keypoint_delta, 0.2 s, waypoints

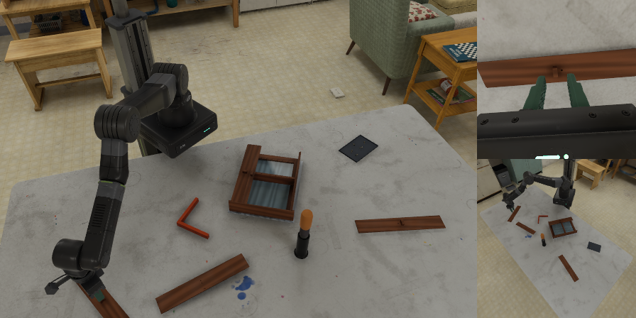R -470 1110 535, 0 100 0, -72 0 70, 32. Base. Camera 1172, -2 71 70, 100 3 0

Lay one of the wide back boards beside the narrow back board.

R502515500 B500501500
